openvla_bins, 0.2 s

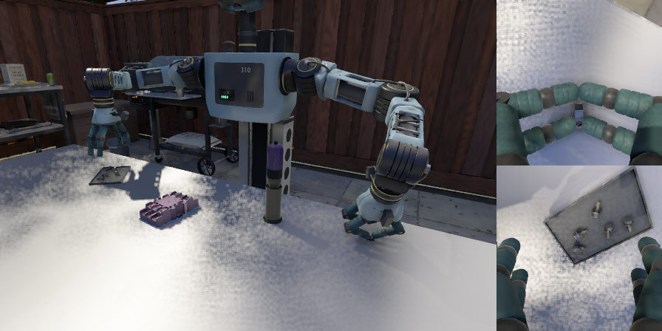R -464 -63 992, -1 94 34, -34 32 -89, 112, tips 19 -66 131, 19 66 131, -19 66 131, -19 -66 131. L 268 150 666, 1 71 70, 100 2 -3, 0, tips 19 7 108, 19 -7 108, -19 -11 108, -19 10 109. Base. Camera 375, 1 -94 -34

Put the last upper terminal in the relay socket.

128 128 128 128 128 128 255 128 128 128 128 128 128 128 128 128 128 128 128 127 110 120 128 128 128 0 128 128 128 128 128 128 128 128 128 128 128 128 128 128 128
